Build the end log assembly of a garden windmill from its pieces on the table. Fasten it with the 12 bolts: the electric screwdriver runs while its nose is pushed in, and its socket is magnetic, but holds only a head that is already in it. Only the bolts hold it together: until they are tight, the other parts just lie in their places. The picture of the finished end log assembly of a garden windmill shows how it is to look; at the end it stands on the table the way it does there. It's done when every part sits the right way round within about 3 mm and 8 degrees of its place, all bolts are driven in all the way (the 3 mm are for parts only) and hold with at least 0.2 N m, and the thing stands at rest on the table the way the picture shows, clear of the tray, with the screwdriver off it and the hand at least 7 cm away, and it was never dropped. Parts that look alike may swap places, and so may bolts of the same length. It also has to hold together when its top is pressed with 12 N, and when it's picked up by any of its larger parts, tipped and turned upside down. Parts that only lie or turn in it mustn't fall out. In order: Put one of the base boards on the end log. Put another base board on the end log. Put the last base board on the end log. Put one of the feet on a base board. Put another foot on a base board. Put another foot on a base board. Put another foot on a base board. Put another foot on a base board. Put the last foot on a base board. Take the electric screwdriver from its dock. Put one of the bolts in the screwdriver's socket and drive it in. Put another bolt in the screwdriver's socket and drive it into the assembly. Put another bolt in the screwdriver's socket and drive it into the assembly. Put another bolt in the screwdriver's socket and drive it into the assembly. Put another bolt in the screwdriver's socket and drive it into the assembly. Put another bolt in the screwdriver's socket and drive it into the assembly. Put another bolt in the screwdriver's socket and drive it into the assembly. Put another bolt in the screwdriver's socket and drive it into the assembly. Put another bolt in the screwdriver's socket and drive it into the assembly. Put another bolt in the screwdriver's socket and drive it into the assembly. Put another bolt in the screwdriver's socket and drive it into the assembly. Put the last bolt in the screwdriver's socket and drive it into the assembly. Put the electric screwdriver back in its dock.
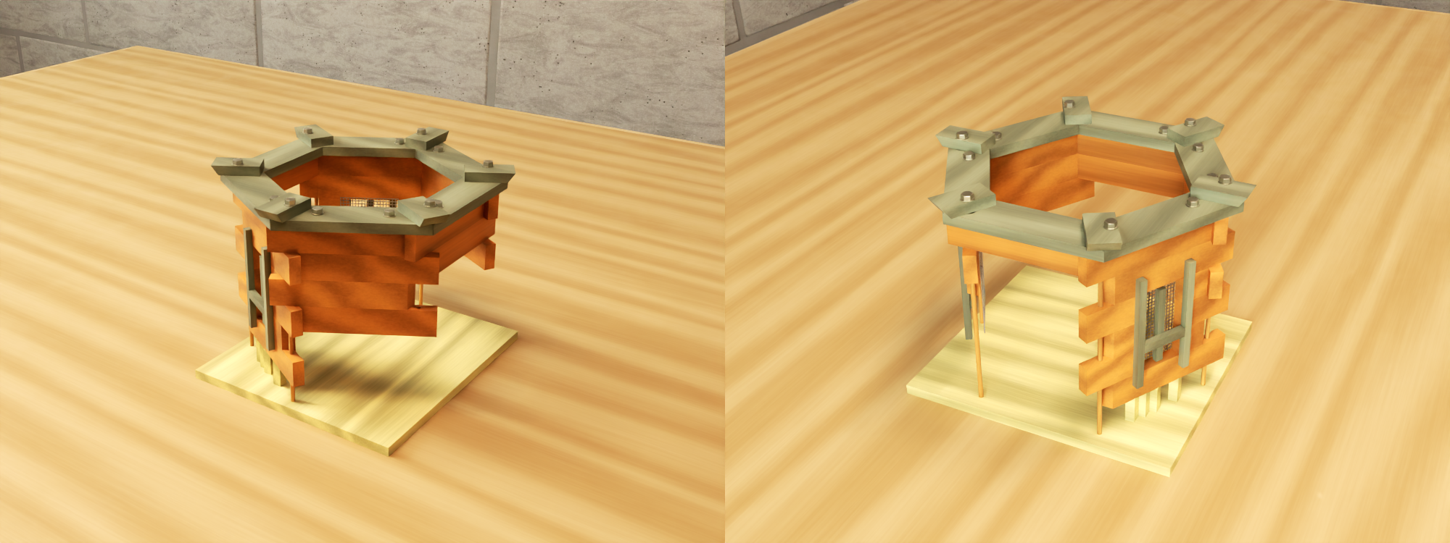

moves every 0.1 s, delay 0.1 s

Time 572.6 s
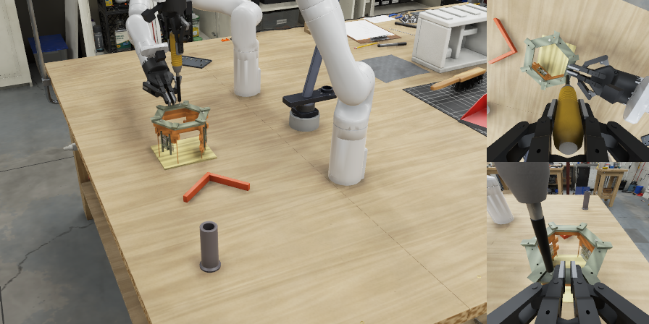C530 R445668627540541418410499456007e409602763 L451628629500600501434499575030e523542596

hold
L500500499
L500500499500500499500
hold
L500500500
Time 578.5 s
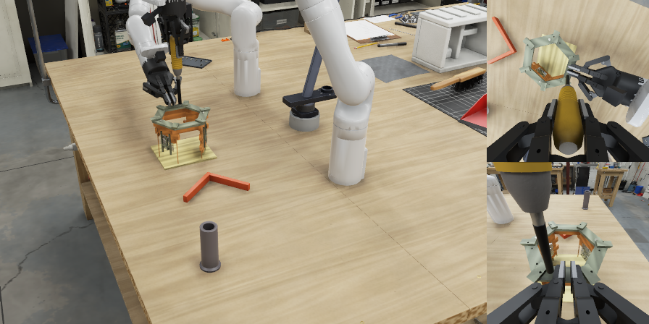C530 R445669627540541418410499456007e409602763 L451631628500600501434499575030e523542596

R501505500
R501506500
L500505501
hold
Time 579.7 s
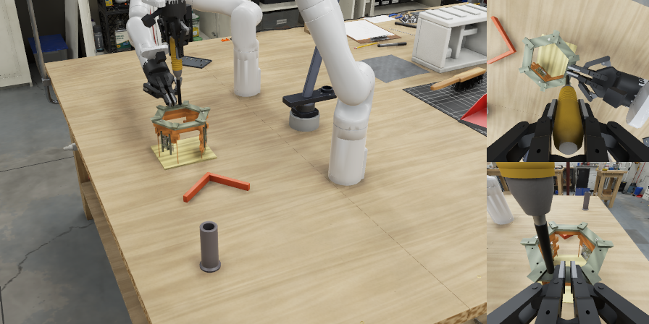C530 R445669627540540418410499456006e408604764 L451631628500600501434500575030e522542596

hold
hold
hold
hold
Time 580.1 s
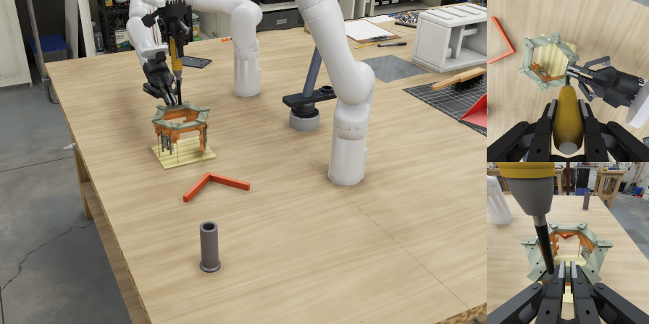C530 R445669627540540418410499456006e408604764 L451631628500600501434500575030e522542596

hold
L501506500
L501506501
hold
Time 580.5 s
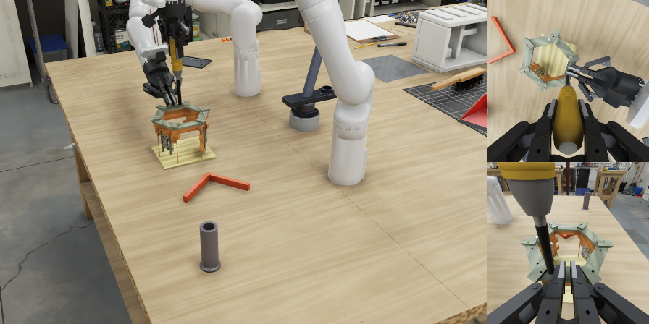C530 R445669627540540418410499456006e408604764 L451632628500600501434499575030e522542596

hold
L500506500
L500506501
hold
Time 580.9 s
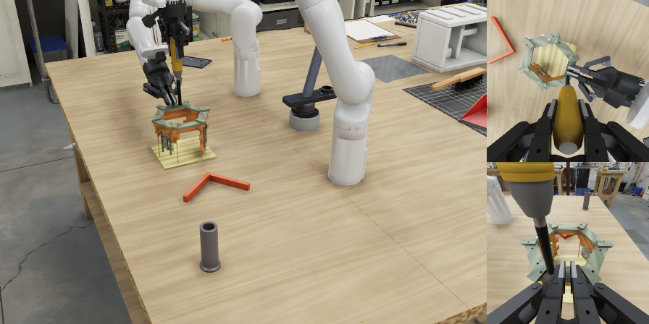C530 R445669627540540418410499456006e408604764 L451632628500600501434500575030e522542596

L500506501
hold
L500506500
hold
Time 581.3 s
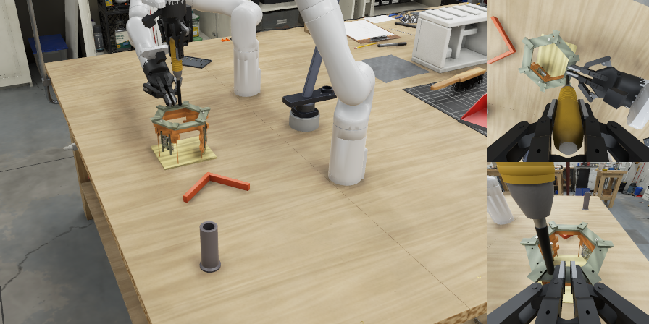C530 R445669627540540418410499456006e408604764 L451632628501600501434500575030e522542596

hold
hold
hold
hold
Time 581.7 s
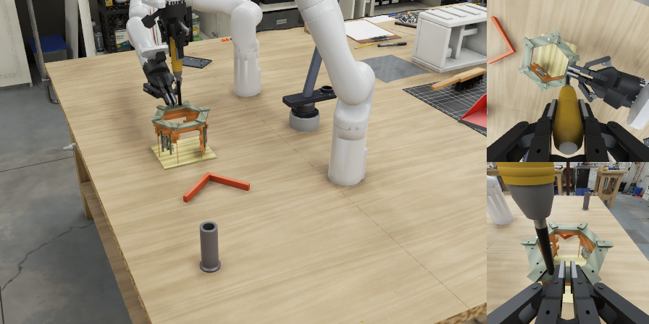C530 R445669627540540418410499456006e408604764 L451632628500600501434500575030e522542596

hold
hold
hold
hold
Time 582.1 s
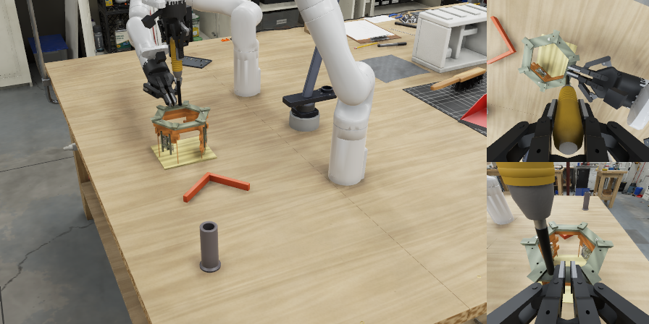C530 R445669627540540418410499456006e408604764 L451632628500600501434500575030e522542596

hold
hold
hold
hold
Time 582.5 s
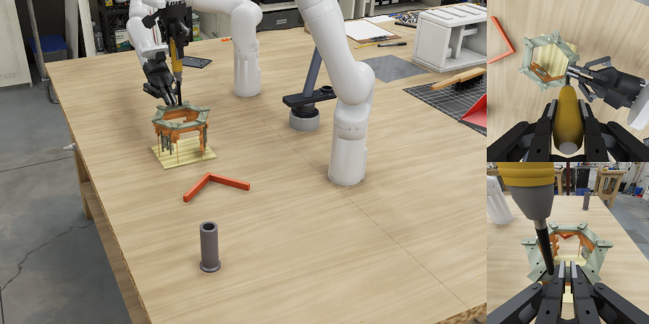C530 R445669627540540418410499456006e408604764 L451632628500600501434500575030e522542596

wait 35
L501502500
L501498500
L501495500
L500492500
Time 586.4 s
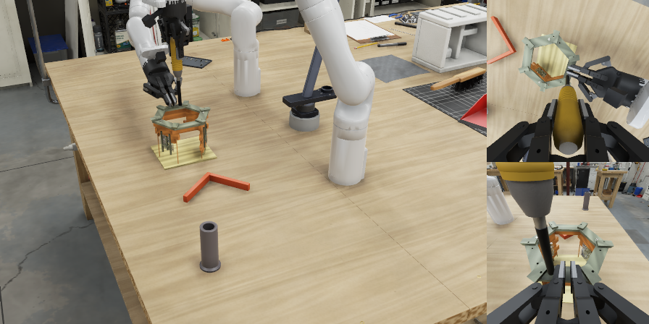C530 R445669627540540418410499456006e408604764 L451632628500600501434499575030e523542596

L500487500
R500506500 L500483500
R501501500 L499481500
R500496500 L498475501
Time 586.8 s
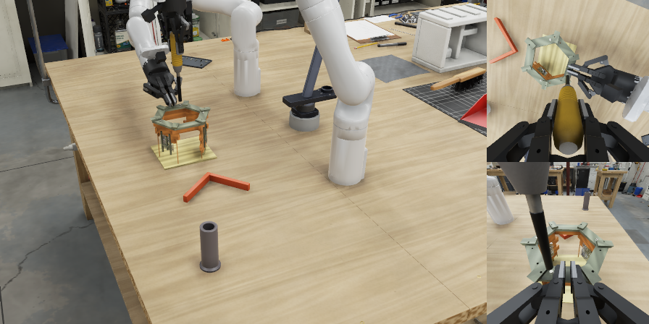C530 R445669627540540418410499456006e408604764 L451627628500600501434500575030e523542596

R498493505 L495473504500500501500
R493492510 L491478509
R488491520 L485486517
R486488527 L480493522
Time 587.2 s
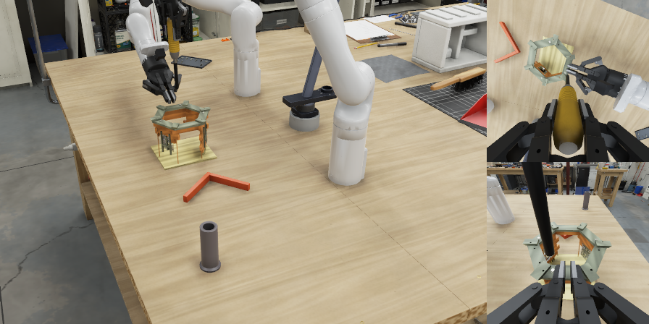C530 R444667629540541418410499456007e410601766 L449617630499600501434499575030e521543597

R488487534503502497500 L482497521
R494488537506504494500 L486498515
R499489539509507490500 L492498508
R503491540513510485500e536458517
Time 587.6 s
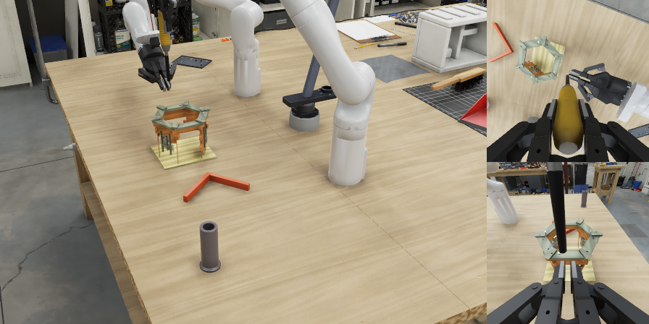C530 R439662643539543419409505459007e420593777 L442615638500600501434500575030e511551604

R506492539515512483500
R508492538516514482500
R508494538516515482500
R509495539516515482500
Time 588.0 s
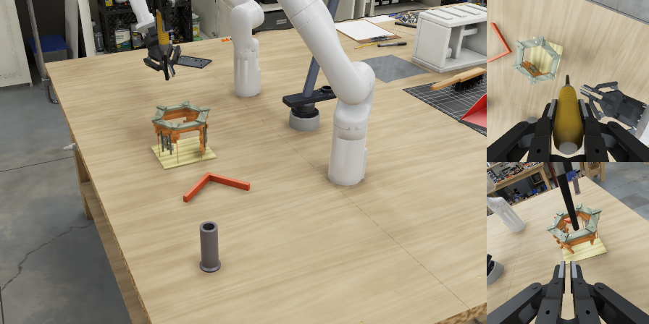C530 R442658659536551421408533479007e437574784 L442615639500600501434499575030e511552604

R509495540516516482500
R509495541515516483500
R508497541515517483500
R507500540515517483500
